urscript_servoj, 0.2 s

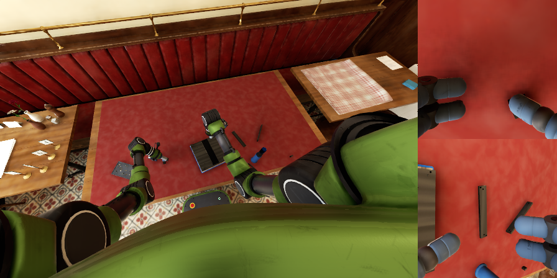R joints -15 5 100 0 -104 79, 518 -195 958, 29 -58 -76, 33 -69 65, 47, tips 0 -32 130, 12 31 131, -12 32 131. L joints 13 14 57 30 -98 48, 479 255 769, 0 0 -100, -44 -90 0, 36, tips 0 27 129, 12 -26 131, -12 -26 131. Torso joints 752. Base. Camera 95 -14 1737, 43 -10 -90, -23 -97 0
servoj([-0.2635, 0.0810, 1.7504, -0.0054, -1.8228, 1.3793]) # right
rq_move(160) # right
set_thumb([0.000, -0.032, 0.130]) # right
set_index([0.012, 0.031, 0.131]) # right
set_middle([-0.012, 0.032, 0.131]) # right
servoj([0.2229, 0.2452, 0.9969, 0.5262, -1.7060, 0.8404]) # left
rq_move(181) # left
set_thumb([0.000, 0.027, 0.129]) # left
set_index([0.012, -0.026, 0.131]) # left
set_middle([-0.012, -0.026, 0.131]) # left
set_torso([0.752])
set_base([0.000, 0.000, 0.0000])

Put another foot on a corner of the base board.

set_middle([-0.012, 0.031, 0.131]) # right
servoj([0.2082, 0.1941, 1.1183, 0.5382, -1.7600, 0.8892]) # left
rq_move(182) # left
set_thumb([0.000, 0.028, 0.129]) # left
set_index([0.012, -0.026, 0.130]) # left
set_base([0.000, 0.000, -0.0003])
